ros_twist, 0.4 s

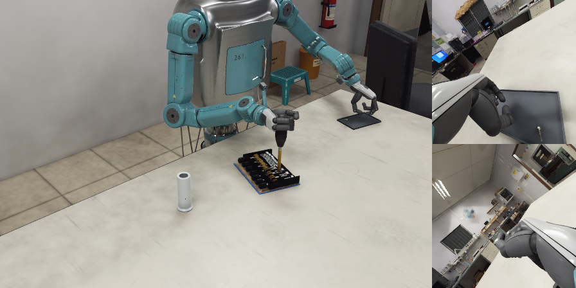R 585 -200 210, 87 50 7, 50 -87 2, 0, tips 36 63 103, 19 35 72, 5 33 71. L 474 350 21, 11 -14 -98, -87 -50 -3, 3, tips 18 -34 106, 18 -60 108, 6 -43 74. Base. Camera 1350 -1232 823, -65 58 -48, 67 75 0

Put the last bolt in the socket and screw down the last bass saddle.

right_twist: {linear: {x: 0.000, y: 0.000, z: 0.000}, angular: {x: 0.00, y: 0.00, z: 0.00}}
right_gripper: {position: 0.000}
right_thumb: {thumb_x: 0.000, thumb_y: 0.000, thumb_z: 0.000}
right_index: {index_x: 0.000, index_y: 0.000, index_z: 0.000}
right_middle: {middle_x: 0.000, middle_y: 0.000, middle_z: 0.000}
left_twist: {linear: {x: -0.015, y: -0.002, z: 0.010}, angular: {x: 0.00, y: 0.00, z: 0.24}}
left_gripper: {position: 0.003}
left_thumb: {thumb_x: 0.000, thumb_y: 0.000, thumb_z: 0.000}
left_index: {index_x: 0.000, index_y: 0.000, index_z: 0.000}
left_middle: {middle_x: 0.000, middle_y: 0.000, middle_z: 0.000}
cmd_vel: {linear: {x: 0.000, y: 0.000}, angular: {z: 0.000}}
